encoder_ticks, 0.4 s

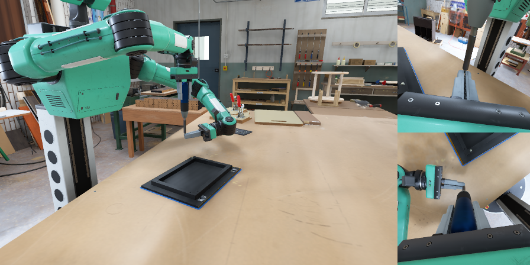R joints 102 -9 -88 93 -79 89 -53, 405 200 259, 0 0 -100, -42 -91 0, 34. L joints 58 54 -88 92 151 -90 68, 411 208 81, -70 -70 -14, -71 71 1, 2. Torso joints 592. Base. Camera 913 -687 391, -43 86 -28, 90 44 0
3204,1947,1042,3102,1149,3063,1439,34,2713,2662,1051,3090,3764,1021,2821,2,592,0,0,2048

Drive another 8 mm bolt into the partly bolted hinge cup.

3199,1949,1033,3107,1146,3056,1441,0,2712,2663,1054,3091,3771,1018,2818,0,591,0,0,2048
